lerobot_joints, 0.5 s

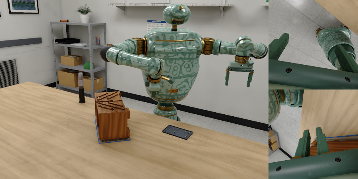R joints 100 43 -97 94 -103 123 -70, 414 -204 220, -54 12 -83, 82 -16 -55, 14. L joints 96 53 -76 112 139 -128 85, 454 249 273, -1 0 -100, -34 -94 0, 100. Torso joints 304. Base. Camera 1535 -492 626, -94 15 -32, 16 99 2
{"right_j1.pos": 99.6, "right_j2.pos": 42.7, "right_j3.pos": -97.0, "right_j4.pos": 93.7, "right_j5.pos": -102.6, "right_j6.pos": 123.2, "right_j7.pos": -69.8, "right_grip.pos": 13, "left_j1.pos": 95.7, "left_j2.pos": 53.0, "left_j3.pos": -75.6, "left_j4.pos": 111.5, "left_j5.pos": 138.6, "left_j6.pos": -127.9, "left_j7.pos": 84.5, "left_grip.pos": 91, "t1.pos": 304.4, "forward.pos": 0.0, "left.pos": 0.0, "turn_left.pos": 0.0}

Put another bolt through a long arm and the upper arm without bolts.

{"right_j1.pos": 85.2, "right_j2.pos": 32.8, "right_j3.pos": -91.2, "right_j4.pos": 82.7, "right_j5.pos": -97.1, "right_j6.pos": 104.9, "right_j7.pos": -93.5, "right_grip.pos": 16, "left_j1.pos": 95.6, "left_j2.pos": 53.1, "left_j3.pos": -75.6, "left_j4.pos": 111.5, "left_j5.pos": 138.7, "left_j6.pos": -127.9, "left_j7.pos": 84.4, "left_grip.pos": 91, "t1.pos": 304.4, "forward.pos": -0.1, "left.pos": -0.1, "turn_left.pos": 0.0}
